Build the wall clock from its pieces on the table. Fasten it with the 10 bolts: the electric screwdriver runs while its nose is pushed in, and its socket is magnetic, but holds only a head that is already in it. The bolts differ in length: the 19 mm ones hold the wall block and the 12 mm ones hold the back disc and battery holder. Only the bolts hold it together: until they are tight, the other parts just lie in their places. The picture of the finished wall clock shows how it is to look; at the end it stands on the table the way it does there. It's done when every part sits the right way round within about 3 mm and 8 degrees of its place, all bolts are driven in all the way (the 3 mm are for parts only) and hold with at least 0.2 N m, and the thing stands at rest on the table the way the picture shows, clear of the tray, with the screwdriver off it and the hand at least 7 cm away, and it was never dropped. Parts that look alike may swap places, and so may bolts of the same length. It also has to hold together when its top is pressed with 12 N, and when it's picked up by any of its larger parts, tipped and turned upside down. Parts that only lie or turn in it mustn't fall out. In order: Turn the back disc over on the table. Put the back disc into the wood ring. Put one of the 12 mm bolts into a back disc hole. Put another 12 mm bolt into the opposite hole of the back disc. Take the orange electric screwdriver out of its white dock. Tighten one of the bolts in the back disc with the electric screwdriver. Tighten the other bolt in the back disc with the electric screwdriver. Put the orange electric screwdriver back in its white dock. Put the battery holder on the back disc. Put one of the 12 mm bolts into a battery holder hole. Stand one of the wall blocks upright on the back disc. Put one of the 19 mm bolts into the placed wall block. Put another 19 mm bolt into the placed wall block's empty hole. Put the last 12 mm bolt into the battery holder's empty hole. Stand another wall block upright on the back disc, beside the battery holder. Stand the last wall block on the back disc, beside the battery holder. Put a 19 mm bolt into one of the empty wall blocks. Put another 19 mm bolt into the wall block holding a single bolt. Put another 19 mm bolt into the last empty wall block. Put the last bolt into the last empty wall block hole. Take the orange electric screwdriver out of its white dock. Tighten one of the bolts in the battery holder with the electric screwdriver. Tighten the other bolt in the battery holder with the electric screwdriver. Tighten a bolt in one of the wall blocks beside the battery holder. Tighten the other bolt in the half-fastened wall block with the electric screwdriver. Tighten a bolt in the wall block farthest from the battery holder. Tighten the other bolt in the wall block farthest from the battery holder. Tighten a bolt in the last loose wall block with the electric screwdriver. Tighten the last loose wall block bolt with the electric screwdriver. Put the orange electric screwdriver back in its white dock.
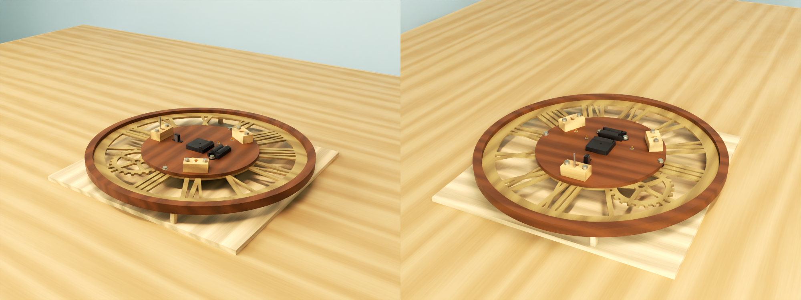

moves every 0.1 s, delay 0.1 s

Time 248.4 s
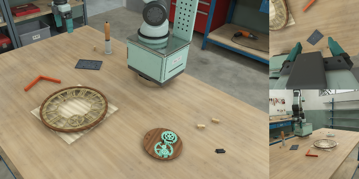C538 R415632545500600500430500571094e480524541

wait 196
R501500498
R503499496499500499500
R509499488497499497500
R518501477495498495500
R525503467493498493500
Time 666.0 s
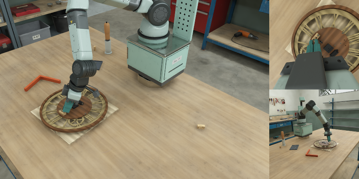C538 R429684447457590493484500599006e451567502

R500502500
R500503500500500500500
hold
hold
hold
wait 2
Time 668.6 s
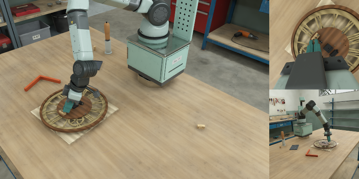C538 R430684448455589493484500599006e451567502

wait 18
R500501500
R500500500
R499499500
hold
R499500499
R500502499
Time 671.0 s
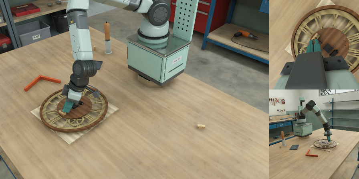C538 R429684448456589493484500599006e451567502

R500502500
R500503500
R500503500500500500500
hold
hold
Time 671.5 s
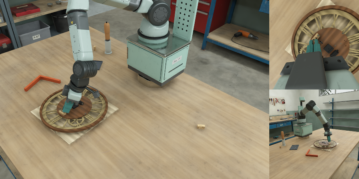C538 R429684447455589493484500599006e451567501

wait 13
R500502500
R500500500
hold
R501499500500500500500
R501500500
R500501500
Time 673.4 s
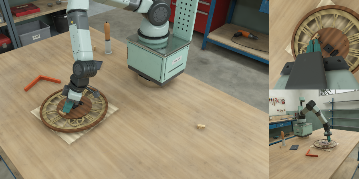C538 R429684447455589493484500599006e451567501

R500502501
R500502501
hold
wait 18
R500501500
R500500501
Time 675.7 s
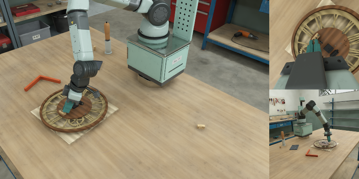C538 R429684447455589493484500599006e451567501

R500499501500500500500
hold
R499499500
R499500500
R499501501
R500502501
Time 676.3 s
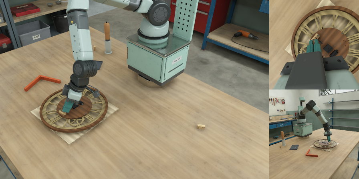C538 R429684448455589493484500599006e451567502

R500502500
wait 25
R500501500
R500499500
R501496500
R501493501
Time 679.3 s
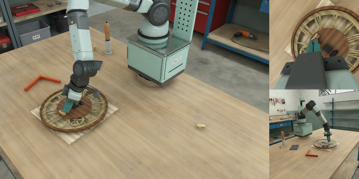C538 R429684448455589493484500599006e451567502

R500492503500499499500
R501491508501496497500
R502489514501492495500
R503491520501489492500
R504495525503487490500
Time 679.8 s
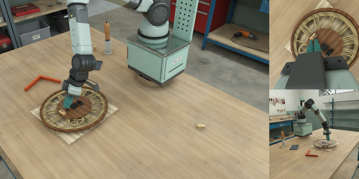C538 R429679451459591491478500597006e452561507

R504497528504485490500e498489529
R504498529504485490500
R504498528504485490500
R504499529505485490500
R503500529506485490500
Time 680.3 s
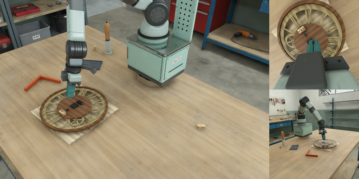C538 R431677466479597489453500588006e451555522

R503501529506485491500
R504501530507485492500
R504501532508485492500e495510528
R504501532508485492500
R503501532508485492500
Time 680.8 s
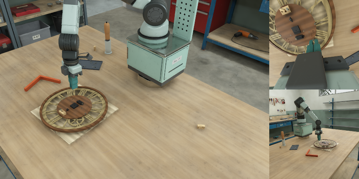C538 R433677482497600498430499572006e448558537

R503501531508485493500
R504502531509485494500
R503502531510485494500
R502502532510485494500
R502502532510485495500e499504506
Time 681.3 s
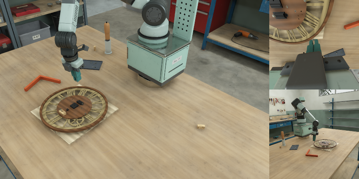C538 R434678499508599515413500549006e447561544

R502502531510485496500
R502502531510485497500
R501502533511485497500
R500502532511485497500
R499502531511485498500
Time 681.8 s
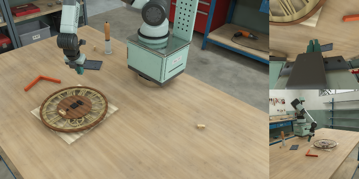C538 R435679517508593536402500522006e447562546

R499501531511486499500e500500498
R499501532511486500500
R499502531511485500500
R499502531511485501500
R500502531511485501500
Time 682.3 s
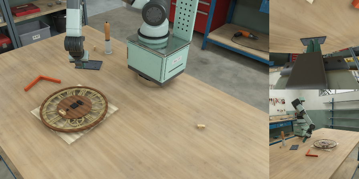C538 R434680535497584555400500494006e447562544

R499503530510485501500e497505498
R499504529510485502500
R500504529510486503500
R499505530510485504500
R498505530510485505500
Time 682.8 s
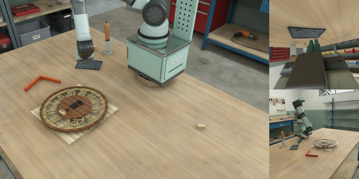C538 R433682552477571566406500467006e445564542

R499508529510486505500e492521504
R499511526509487505500
R499513521507489504500
R500515514505492503500
R500513508503496502500
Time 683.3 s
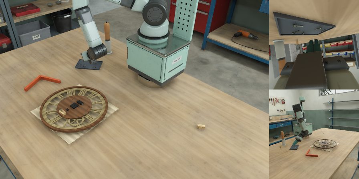C538 R432687566454557568417500444006e441576543

R499507503
R499503500
hold
hold
hold
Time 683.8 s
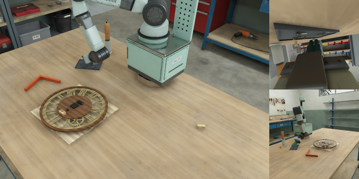C538 R432691568450554568419500441006e439582543

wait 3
R500501499
R500503499
R500505499
R500505500
R500505500
R500504500
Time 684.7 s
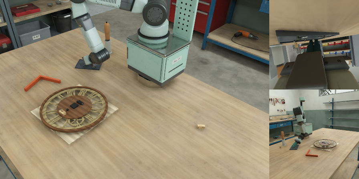C538 R432693568450554568419500441006e439583543

hold
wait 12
R500502500499499499514
R500502500499499499505
R500502500500500500500
hold
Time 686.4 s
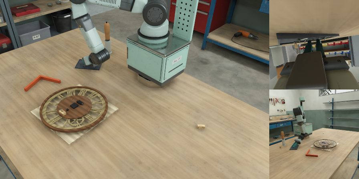C538 R432694568450555567420500440020e439584543

R501500500
hold
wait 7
R500499500
R499496500
R499492501
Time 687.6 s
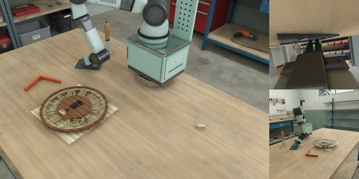C538 R432694568450554568420500440011e439585542

R500489501501500498507
R500487500502500496500e504484502
R500488499502500495500
R500492500503501494500
R499496500505501494500
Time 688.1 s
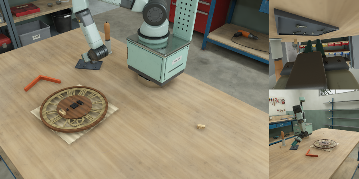C538 R432688568454555569420507441018e440578543

R499500500505500495500
R500502501504500495500
R500503501
R500502500501500499500
hold
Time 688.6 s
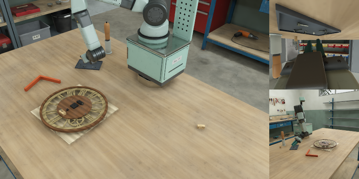C538 R432688568458554573420517442018e440577539

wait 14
R500500500500500500493
R500501500
R499503500
R499506499500498500500
R500508498
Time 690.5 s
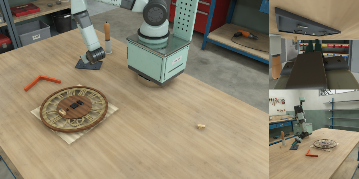C538 R431689568458554573421517442011e440578539

R501508499500498500500
R500507500500498500500
R500507500
R501507499
R501505499
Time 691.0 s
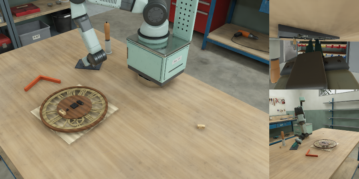C538 R431693568456554572422517439011e439583538

R500502500
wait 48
R500502500500500499489
hold
R500502500499500500500
hold
hold
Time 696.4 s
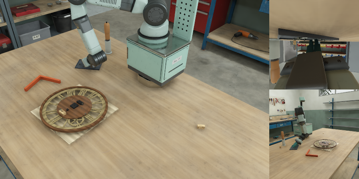C538 R431694568455553572423517439006e439584538

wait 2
R501500500
R501496500
R500490499
R499481498499501501500e505480503
R499471497498501502500
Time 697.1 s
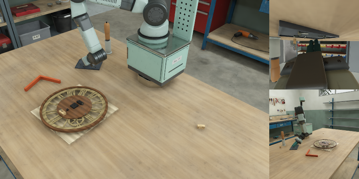C538 R432691567456554571422517439006e439581538

R498467496498502503500
R496468493497503504500
R495472492496504505500e513469504
R495477492495504505500
R495481492495504505500
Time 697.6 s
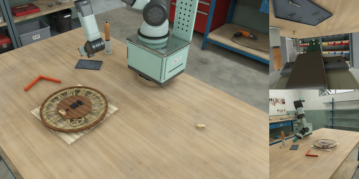C538 R430674564455556570418507443006e445564539

R494483491495504505500
R494486490494504506500
R494487490494504506500
R495489490494504506500
R495490490494505506500
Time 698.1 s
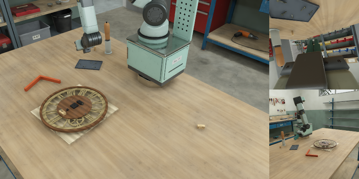C538 R427666558455559567414492449006e451553540

R495491489494505506500
R494490488494505506500
R495490487493505506500
R494491486492505507500
R494491485492506507500
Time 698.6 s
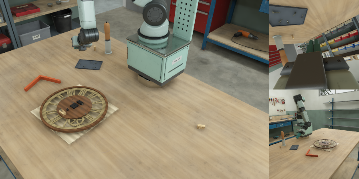C538 R424661552454562564412476459006e455547540

R494492483491507507500
R494493482491507508500e505494501
R493493481490507508500
R493493480489508508500
R493493478489508509500
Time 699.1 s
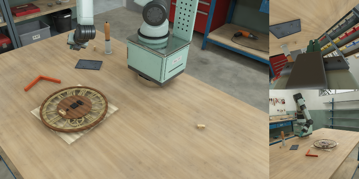C538 R421657542453566559412458477006e458543539

R494494475488509509500
R495495474488509508500
R495496473487509508500
R496496474487509508500
R496497473487510508500e500500499
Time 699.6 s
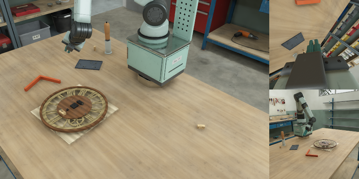C538 R418654528452572551418442504006e460541537

R496498472487510507500
R497499472486510507500
R497499469486509507500
R497499468486510506500
R499500468486510505500
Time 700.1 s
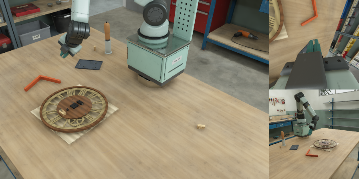C538 R417653511451577540430437534006e460541535

R501501469486510505500e496505495
R501502467486509505500
R501502466486509504500
R503502465485510504500
R503503466485511503500
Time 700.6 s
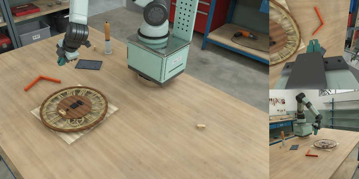C538 R418653495451582530443444560006e458543531

R504504465485510503500e494509492
R504505465485510502500
R506506465486509502500
R506507467486509501500
R507508466486509500500
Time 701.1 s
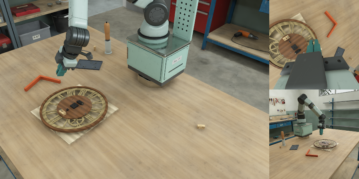C538 R421656475452586515460463584006e456548525

R508509467486509500500e492513490
R508512468487509500500
R508516469487508499500
R510520468487508499500
R510527471489507499500e489527484
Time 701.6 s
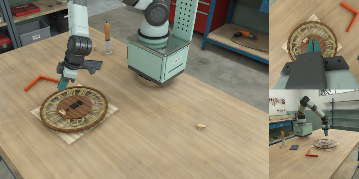C538 R426663457455589501476487596006e452555519

R508533477491505499500
R506535483493504499500
R503530490496502499500
R501522496498501500500
R501512499
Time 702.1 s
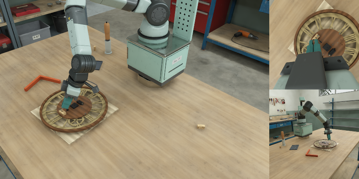C538 R429678448456590493484499599006e447570511

hold
hold
hold
R500500500
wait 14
R500502500
R499504500
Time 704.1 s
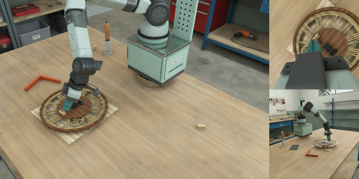C538 R429681447456589493484500599006e446572509

R499505500
R500505500
R500505500
R500504500
R500503500
